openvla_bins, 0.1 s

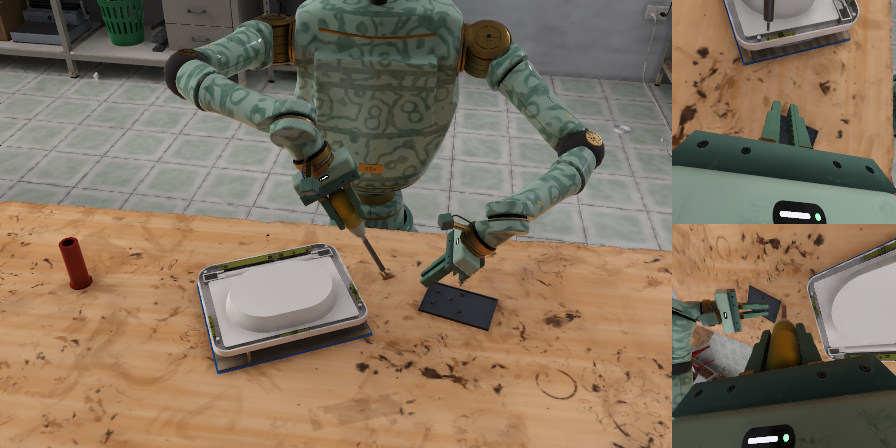R 26 -13 1158, 47 74 49, -88 46 15, 33. L 185 108 1267, -62 56 54, 18 -57 80, 11. Base. Camera 937, 0 -80 -60

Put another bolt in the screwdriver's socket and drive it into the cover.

114 129 117 127 126 131 0 137 129 132 122 147 118 25 128 128 128
